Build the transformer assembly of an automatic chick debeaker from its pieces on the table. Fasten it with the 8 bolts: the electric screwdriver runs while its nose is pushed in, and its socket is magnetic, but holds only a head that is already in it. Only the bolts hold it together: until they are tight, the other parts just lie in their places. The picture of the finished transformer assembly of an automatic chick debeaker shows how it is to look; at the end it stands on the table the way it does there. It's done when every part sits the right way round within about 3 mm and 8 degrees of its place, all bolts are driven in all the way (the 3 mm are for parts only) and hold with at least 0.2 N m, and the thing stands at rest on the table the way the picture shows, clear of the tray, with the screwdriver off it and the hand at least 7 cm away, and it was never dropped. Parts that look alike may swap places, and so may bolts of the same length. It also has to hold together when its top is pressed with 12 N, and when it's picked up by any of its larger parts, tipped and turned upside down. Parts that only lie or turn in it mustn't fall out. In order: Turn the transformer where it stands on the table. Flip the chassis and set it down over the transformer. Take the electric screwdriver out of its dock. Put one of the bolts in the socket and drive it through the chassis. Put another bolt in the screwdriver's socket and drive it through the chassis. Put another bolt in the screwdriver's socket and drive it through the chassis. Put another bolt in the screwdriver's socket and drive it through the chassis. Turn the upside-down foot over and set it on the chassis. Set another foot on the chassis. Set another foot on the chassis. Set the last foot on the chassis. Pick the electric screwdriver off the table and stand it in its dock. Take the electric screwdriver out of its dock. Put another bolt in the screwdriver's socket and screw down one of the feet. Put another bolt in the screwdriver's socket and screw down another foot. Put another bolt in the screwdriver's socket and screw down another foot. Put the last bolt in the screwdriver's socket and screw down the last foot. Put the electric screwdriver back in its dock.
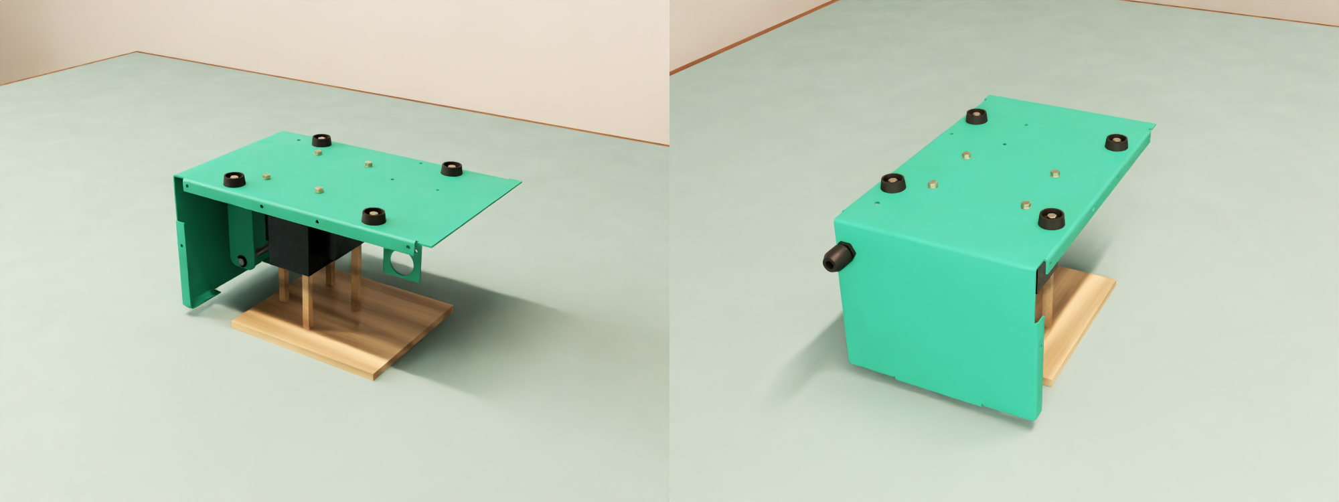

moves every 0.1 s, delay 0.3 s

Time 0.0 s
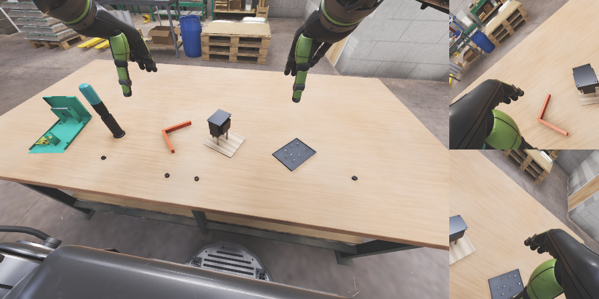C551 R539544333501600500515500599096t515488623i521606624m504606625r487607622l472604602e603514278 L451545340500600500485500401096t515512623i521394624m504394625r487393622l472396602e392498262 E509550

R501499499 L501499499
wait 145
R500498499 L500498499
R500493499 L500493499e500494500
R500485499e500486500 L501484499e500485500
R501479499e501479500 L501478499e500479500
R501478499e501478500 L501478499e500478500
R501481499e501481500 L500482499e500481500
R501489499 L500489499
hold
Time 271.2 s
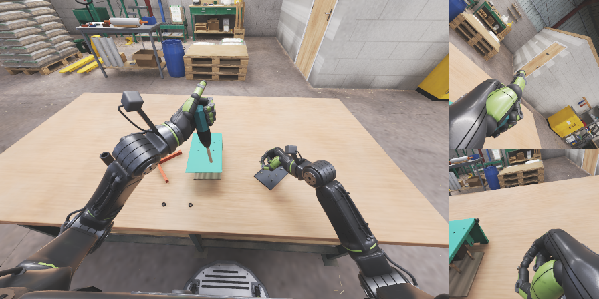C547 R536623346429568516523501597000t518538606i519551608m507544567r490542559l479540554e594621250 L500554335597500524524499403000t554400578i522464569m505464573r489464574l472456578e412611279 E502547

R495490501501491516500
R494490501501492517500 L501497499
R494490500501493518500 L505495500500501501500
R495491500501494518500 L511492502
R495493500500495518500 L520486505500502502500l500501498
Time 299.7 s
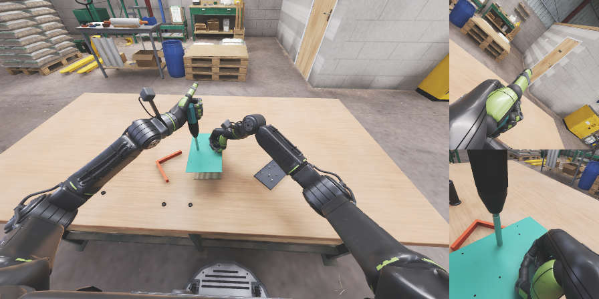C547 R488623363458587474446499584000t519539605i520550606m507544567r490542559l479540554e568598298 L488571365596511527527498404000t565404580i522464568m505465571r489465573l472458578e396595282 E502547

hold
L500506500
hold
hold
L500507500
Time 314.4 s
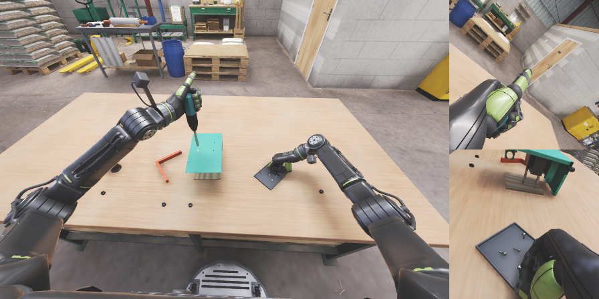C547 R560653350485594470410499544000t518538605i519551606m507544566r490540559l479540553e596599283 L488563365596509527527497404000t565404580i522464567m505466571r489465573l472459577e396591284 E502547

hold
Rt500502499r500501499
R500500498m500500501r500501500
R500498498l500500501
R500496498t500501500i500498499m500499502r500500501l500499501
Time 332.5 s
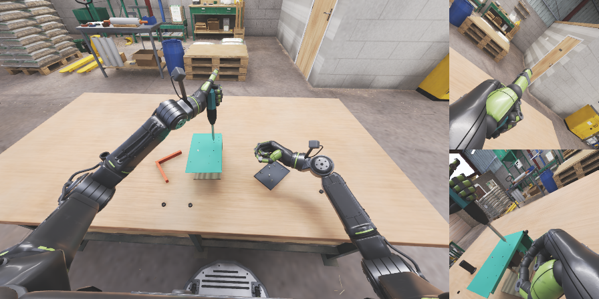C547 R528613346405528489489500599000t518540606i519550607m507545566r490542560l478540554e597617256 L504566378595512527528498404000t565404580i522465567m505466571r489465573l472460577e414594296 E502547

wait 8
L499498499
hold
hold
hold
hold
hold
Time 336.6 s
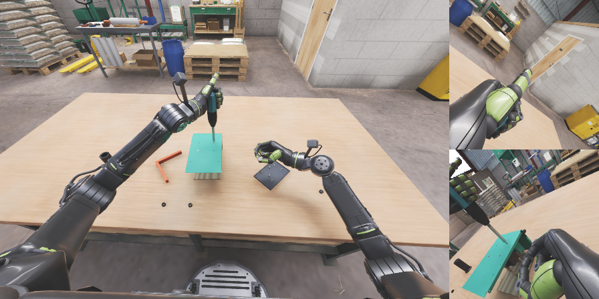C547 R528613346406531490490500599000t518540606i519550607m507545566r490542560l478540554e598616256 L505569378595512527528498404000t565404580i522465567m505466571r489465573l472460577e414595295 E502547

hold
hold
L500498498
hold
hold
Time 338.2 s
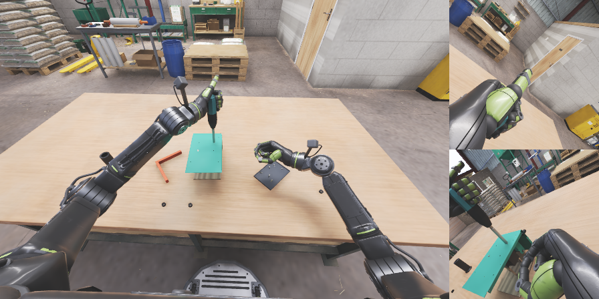C547 R528613346406531490490500599000t518540606i519550607m507545566r490542560l478540554e598616256 L505571378595512527528498404000t565404580i522465567m505466571r489465573l472460577e414596294 E502547

Li500498495
hold
R499499499
L498506500
hold
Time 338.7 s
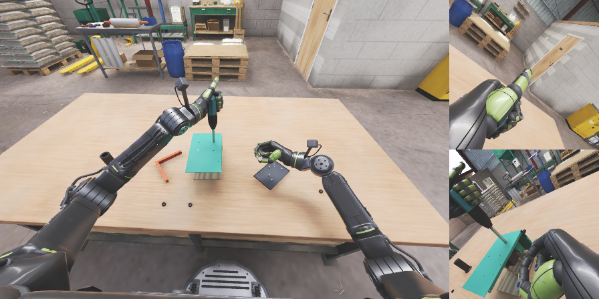C547 R528613347406531490490500599000t518540606i519550607m507545566r490542560l478540554e598616256 L505572378595513527528499404000t565404580i522465567m505466571r489465573l472460577e414596295 E502547

hold
hold
hold
hold
hold
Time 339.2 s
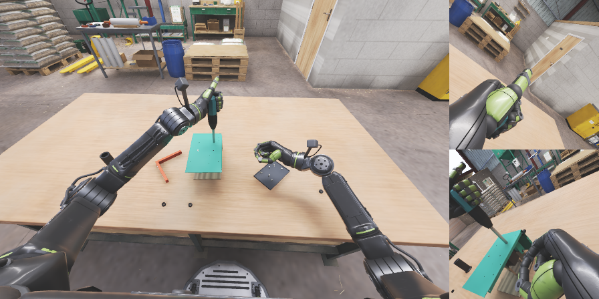C547 R528613346405531490490500599000t518540606i519550607m507545566r490542560l478540554e598616256 L505572378595513527528499404000t565404580i522465567m505466571r489465573l472460577e414596295 E502547

L499506499
hold
hold
hold
L498506500
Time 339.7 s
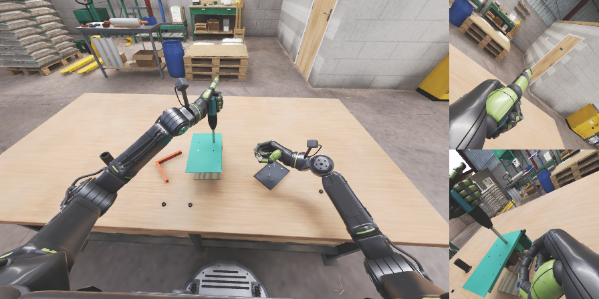C547 R528613346406531490490500599000t518540606i519550607m507545566r490542560l478540554e598616256 L505572378595513527528499404000t565404580i522465567m505466571r489465573l472460577e414597294 E502547

hold
hold
L499506500
hold
hold
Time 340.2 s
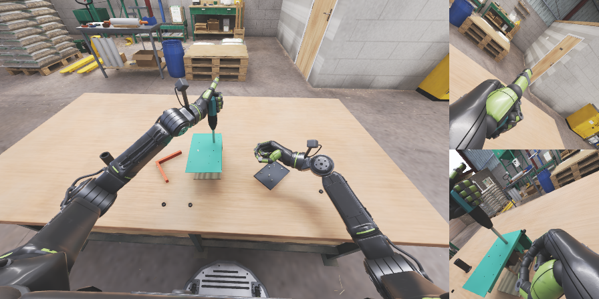C547 R528613346406531490490500599000t518540606i519550607m507545566r490542560l478540554e598616256 L505573378595513527528499404000t565404580i522465567m505466571r489465573l472460577e414597294 E502547

hold
hold
L498506499
L499506499m500498493
hold
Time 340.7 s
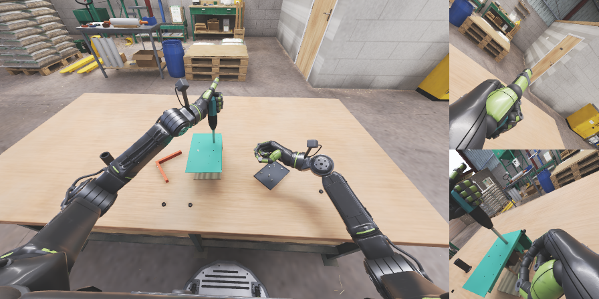C547 R528613346406531490490500599000t518540606i519550607m507545566r490542560l478540554e598616256 L505573378595513527528499404000t565404580i522465567m505466571r489465573l472460577e414597294 E502547

hold
hold
hold
hold
hold
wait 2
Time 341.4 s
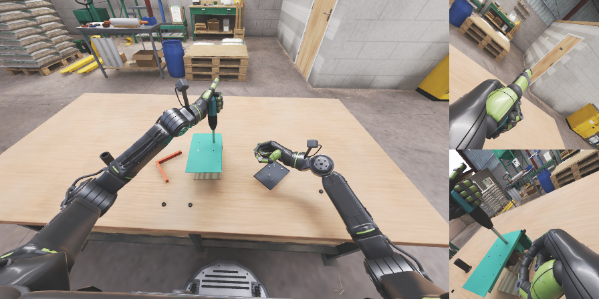C547 R528613346406531490490500599000t518540606i519550607m507545566r490542560l478540554e598616256 L505573378595513527527499404000t565404580i522465567m505466571r489465573l472460577e414597294 E502547

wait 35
R500500499500501499500t500501499i500500499m500499501r500499501
R501500500500503498500t499498500i499505500m500500502r500500502l501499502 L499505500
R503501500500505497500t500494501i499510501m500498505r500501503l500499504 L499504500
R505503500500508495500t500493502i499510501r500501504 L499502500
R506504501500512493500t500495500m500499504r500500502l500500503 L498498499
R506505501500514491500m499501503r500499501 L499495499
R507504501499515491500r500499501 L499491499
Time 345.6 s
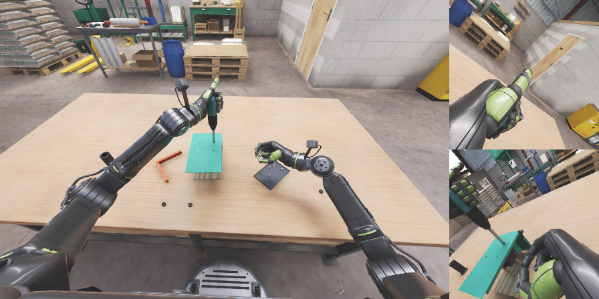C547 R529614347406534494494501600000t518538606i519555607m507544569r490542562l479539556e599616255 L505573378595513527528499404000t565404580i522465567m505466571r489465573l472460577e414597294 E502547

R508504501499515491500 L499485499
R508505501499516491500r500499501l500500501 L499480498
R507506501498516491500r500499501 L499483497
R507506502497516491500 L499486498
R508507502496515491500 L499490499
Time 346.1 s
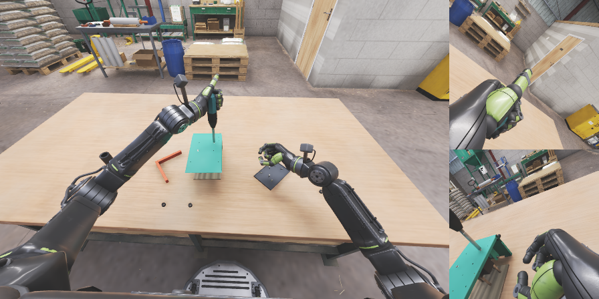C547 R534617348414548517520501598004t518533606i518562608m506543574r490541565l479539559e601617249 L505569378595512527528498404000t565404580i522465567m505466571r489466572l472460577e415595295 E502547

R508507502496515491500 L500494499
R508507502496516491500
R507508502495516492500
R507508502494515492500
R508509503494515492500
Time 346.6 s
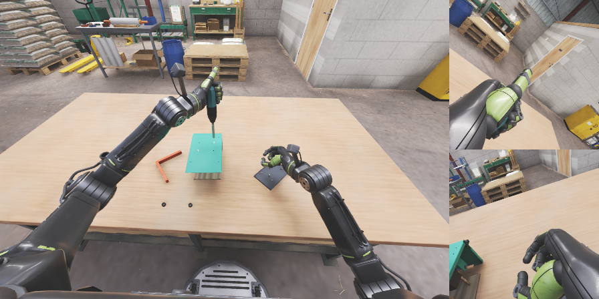C547 R539622350431562537547501588005t518533606i518562608m506543574r490540566l478539560e590624247 L505564378595512527528498404000t565404580i522465567m505466571r489466572l472460577e415593297 E502547

R508509503494516493500
R507509502494516494500 L500498499
R507510502493515494500
R507511502492515494500e488498516
R507511503492515494500e495495520
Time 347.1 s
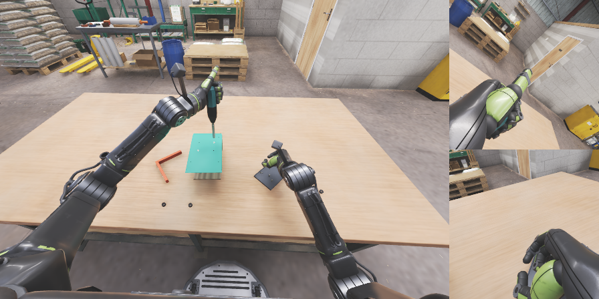C547 R544627353453575547571501570005t518533606i518562608m506543574r490540566l478539560e577628250 L505564378595512527528498404000t565404580i522465567m505466571r489466572l472460577e415593297 E502547

R508511503492515495500e498493522
R508511503492516496500e498492523
R508511503492516496500
R508512503491515496500e487494520
R507511503492513497500
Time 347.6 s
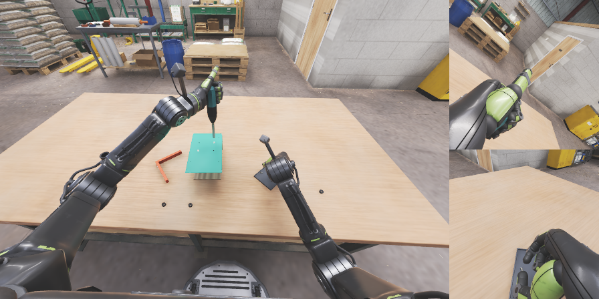C547 R549634354475586545588501547005t518533606i518562608m506543574r490540566l478539560e572626259 L505564378595512527528498404000t565404580i522465567m505466571r489466572l472460577e415593297 E502547

R506508502493512498500
R505506501494510499500
R504504501496506499500
R502502500498503499500
hold
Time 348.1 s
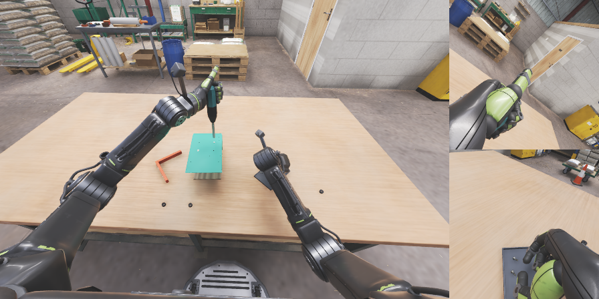C547 R554641356492593536598500521005t518533606i518562608m506543574r490540566l478539560e566623268 L505563378595512527528498404000t565404580i522465567m505466571r489466572l472460577e415593297 E502547

R500499499
hold
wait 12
R500500500
R500503500
R500506501
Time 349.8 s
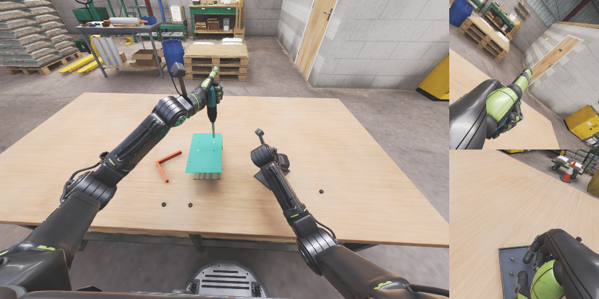C547 R555642356495594533599500515005t518533606i518562608m506543574r490540566l478539560e564622271 L505563378595512527528498404000t565404580i522465567m505466571r489466572l472460577e415593297 E502547

R500510501
R499512502
R499512502
R499510501
R499508500
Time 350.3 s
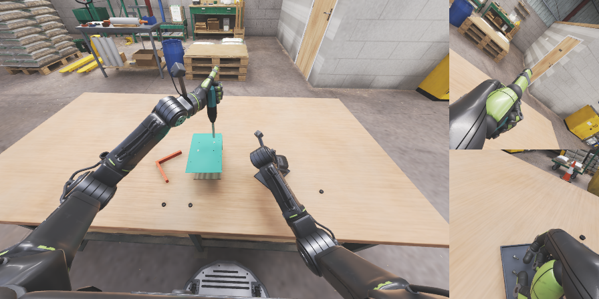C547 R555646357495594533599500515005t518533606i518562608m506543574r490540566l478539560e563623270 L505563378595512527528498404000t565404580i522465567m505466571r489466572l472460577e415593297 E502547

R500506499
R500503499
hold
R500499499
hold
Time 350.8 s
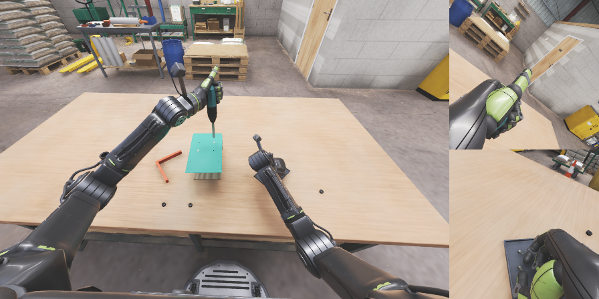C547 R554652358495594533599500515005t518533606i518562608m506543574r490540566l478539560e562623269 L505563378595512527528498404000t565404580i522465567m505466571r489466572l472460577e415593297 E502547

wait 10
R500500499
R500502499
R500504499
R500504499
hold
Rt500504500i500495500
hold
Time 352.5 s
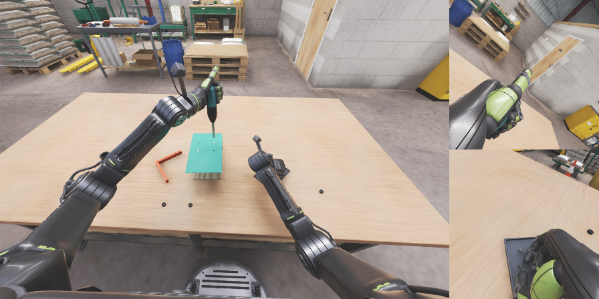C547 R554653358495594533599500515004t518533606i518561608m506543574r490540566l478539560e562623269 L505563378595512527528498404000t565404580i522465567m505466571r489466572l472460577e415593297 E502547

R500502499t500504501
R501501499i500496501
Ri500496501
Rt499501500i500495500
R500501499t500502500i501496500
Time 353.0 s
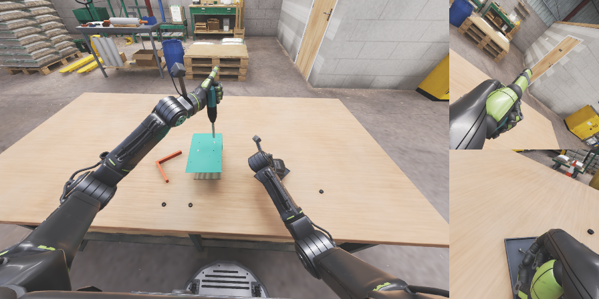C547 R554653359495594533599500515000t518537606i519557607m506543574r490540566l478539560e562623269 L505563378595512527528498404000t565404580i522465567m505466571r489466572l472460577e415593297 E502547

Rt499503500
Rt500503500i500498500
Rt500499500i500499500
Rt500501499i500497498m500500499l501500499
Rt501503498i501496497m501500497r500500497l501500497
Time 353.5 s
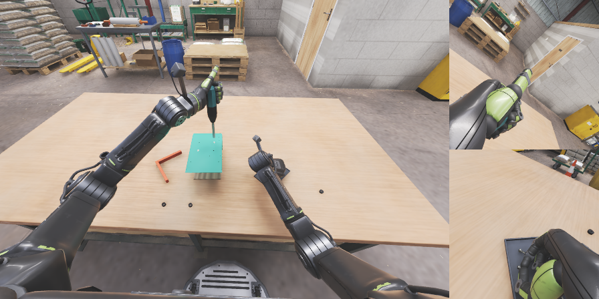C547 R554653359495594533599500515000t518539606i520552608m506543574r490540566l478539560e562623269 L505563378595512527528498404000t565404580i522465567m505466571r489466572l472460577e415593297 E502547

Rt500503498
Rt500504498m500500497r500500497l500500497
Rm500500497r500500497l500500498
Rm500500497l500500498
Rm500500497r500500497l500501498
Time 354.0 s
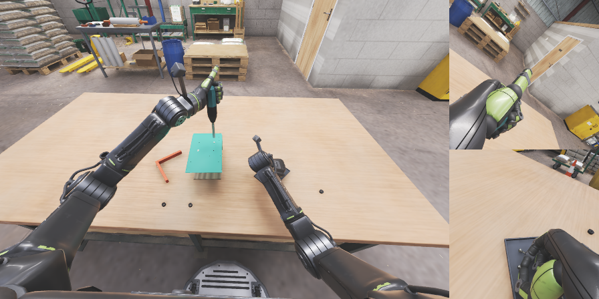C547 R554653358495594533599500515000t518539606i520552607m507543571r490540563l479539557e562623269 L505563378595512527528498404000t565404580i522465567m505466571r489466572l472460577e415593297 E502547

Rm500500497l500501498e456507486
Rt500503499m500500497r500501497l500501498
R500500496t500502499i500497499m500501498l500501498
Rm500501500r500502499l500500499e506500502
R501497499r500501501l500500501e509499503
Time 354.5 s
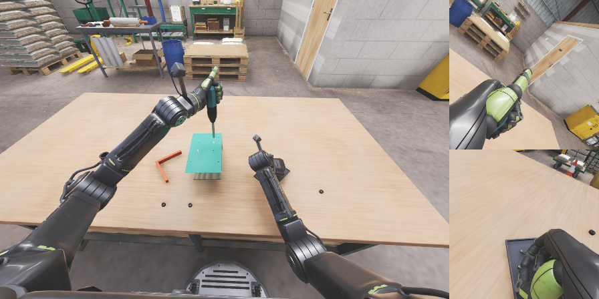C547 R553653359494594533599501515000t518539605i520552607m507544566r490540559l479540554e555625267 L505563378595512527528498404000t565404580i522465567m505466571r489466572l472460577e415593297 E502547

R501495499m500500502
R500491499e505498504
R500488499
R501487499
R500488499r500500501
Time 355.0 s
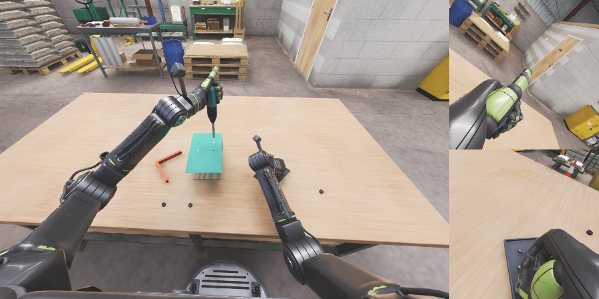C547 R554652358495594533599500515000t518539606i519551608m507544566r490542559l478541554e553625266 L505563378595512527528498404000t565404580i522465567m505466571r489466572l472460577e415593297 E502547

R500490499
R500493499
R501496499
hold
hold
